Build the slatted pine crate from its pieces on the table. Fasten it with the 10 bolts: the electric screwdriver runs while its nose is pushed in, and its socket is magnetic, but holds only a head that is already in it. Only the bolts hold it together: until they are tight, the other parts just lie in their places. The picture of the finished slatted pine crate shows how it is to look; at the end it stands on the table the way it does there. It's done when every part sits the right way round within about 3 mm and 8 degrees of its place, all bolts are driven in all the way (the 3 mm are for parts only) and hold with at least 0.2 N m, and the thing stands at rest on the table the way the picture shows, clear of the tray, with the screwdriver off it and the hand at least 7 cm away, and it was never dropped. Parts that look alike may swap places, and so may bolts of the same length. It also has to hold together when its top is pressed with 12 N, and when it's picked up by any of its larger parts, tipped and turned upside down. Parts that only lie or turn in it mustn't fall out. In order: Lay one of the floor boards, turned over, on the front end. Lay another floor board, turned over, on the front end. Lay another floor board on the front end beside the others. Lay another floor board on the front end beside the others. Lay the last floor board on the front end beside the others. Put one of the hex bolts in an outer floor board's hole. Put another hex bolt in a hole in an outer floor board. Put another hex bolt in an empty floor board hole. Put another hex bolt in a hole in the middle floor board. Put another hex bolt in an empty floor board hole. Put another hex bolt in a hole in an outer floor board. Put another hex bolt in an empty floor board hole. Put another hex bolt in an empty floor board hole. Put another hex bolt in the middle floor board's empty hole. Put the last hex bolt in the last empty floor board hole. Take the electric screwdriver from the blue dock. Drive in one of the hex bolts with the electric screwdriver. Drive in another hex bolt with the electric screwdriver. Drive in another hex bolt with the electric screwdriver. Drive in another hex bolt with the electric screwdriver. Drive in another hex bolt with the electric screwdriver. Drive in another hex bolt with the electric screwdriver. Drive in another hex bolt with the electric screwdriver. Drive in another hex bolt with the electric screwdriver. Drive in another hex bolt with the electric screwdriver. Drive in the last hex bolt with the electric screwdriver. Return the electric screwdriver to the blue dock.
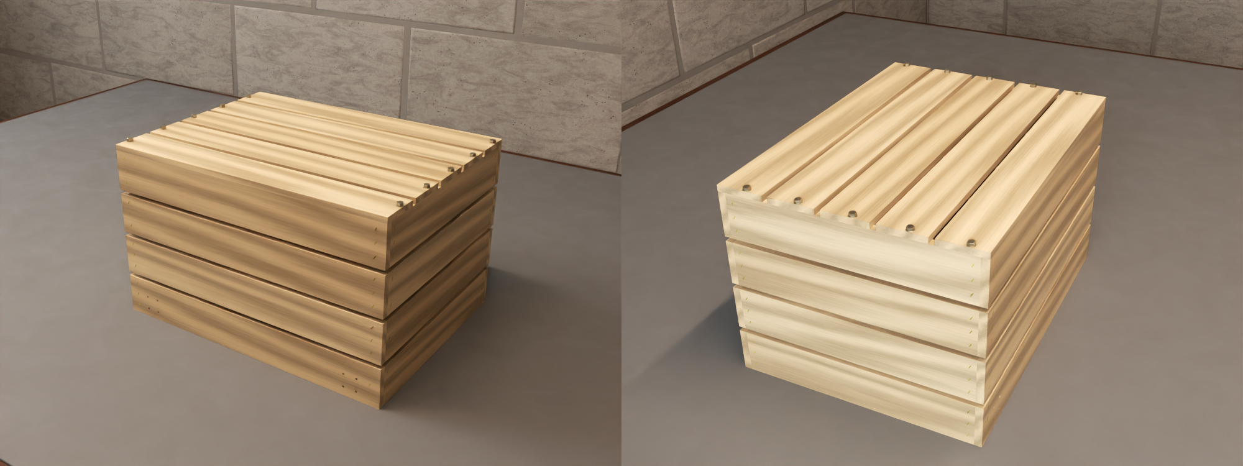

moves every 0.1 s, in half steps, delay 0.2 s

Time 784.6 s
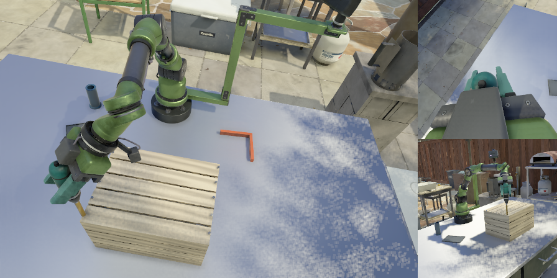C551 R438629314440570462447500585039e474595413

hold
R501512498
hold
hold
hold
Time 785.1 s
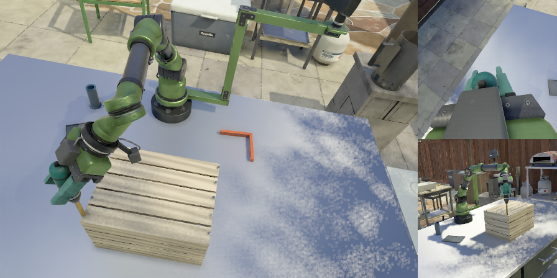C551 R438629314440570462447500585039e474595413

R498510499
hold
hold
R501510498
hold
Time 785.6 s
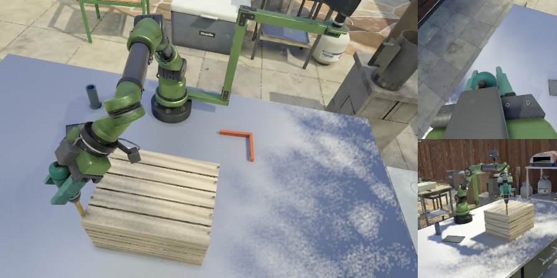C551 R437629314440571462447500585039e473595413

hold
hold
R500510500
hold
hold
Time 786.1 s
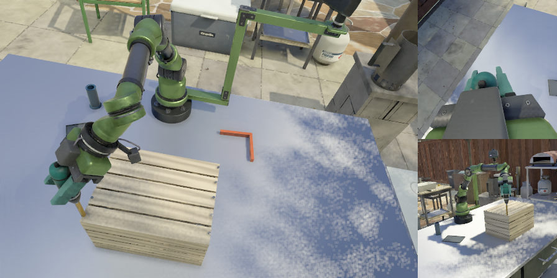C551 R437629314440571462447500585039e474596413

R501510498
hold
hold
R500510500
hold
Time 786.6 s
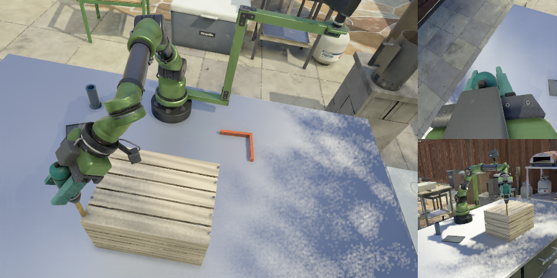C551 R438629314440570462447500585039e474595413

hold
R501510498
R501512498
hold
hold
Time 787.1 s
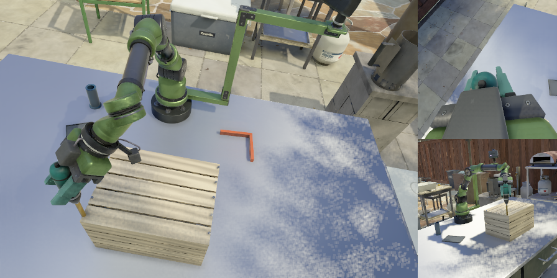C551 R438630314440570462447500585039e474595413

hold
hold
hold
hold
R499512497
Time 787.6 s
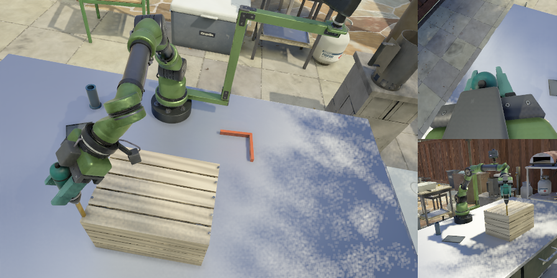C551 R438630314440570462447500585039e474595413

hold
hold
hold
R500510500
hold
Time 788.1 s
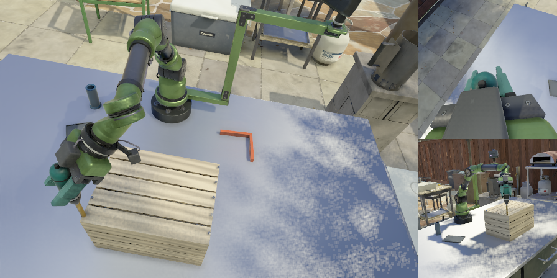C551 R437630313440571462446500584039e473596413

hold
hold
hold
hold
hold
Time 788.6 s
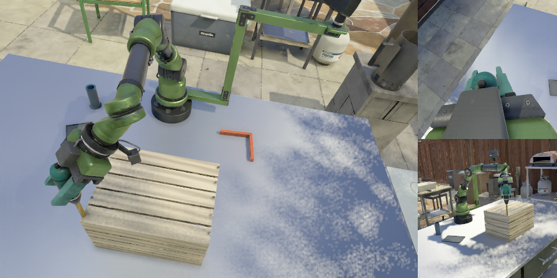C551 R437630314440571462447500585039e473596413

hold
hold
hold
hold
hold
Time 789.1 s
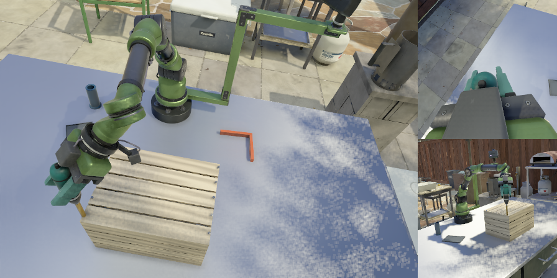C551 R437630314440571462447500585039e473596413

hold
R501506498
R501500498
R501492498
R500484500
R500474500
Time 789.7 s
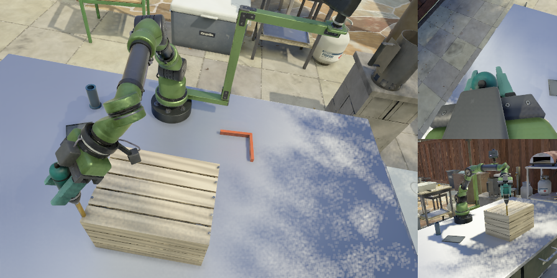C551 R437629314440571463447500585039e474596413

R500468500
R506482500
R515488499500498500500
R534490496500494500500
R551490494500490500500
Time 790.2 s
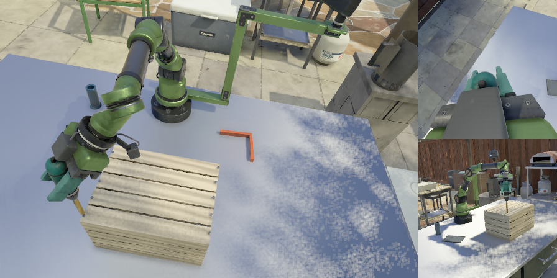C551 R438625313440571463447500585039e474596412

R572488491500486500500
R590486489500482500500
R601490487500480500500
R606494484500480500500
R609496483500478500500
